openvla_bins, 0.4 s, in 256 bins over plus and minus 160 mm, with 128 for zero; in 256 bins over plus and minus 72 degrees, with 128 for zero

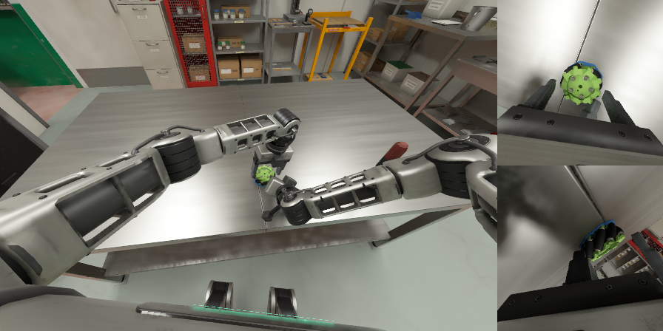R 103 57 598, -5 -22 97, -88 -45 -14, 0. L 63 25 595, -17 67 73, 95 -9 30, 88. Base. Head 5 50. Camera 514, 0 -64 -77

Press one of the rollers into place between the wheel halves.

128 128 125 128 128 128 0 128 128 128 128 128 128 204 128 128 128 128 128
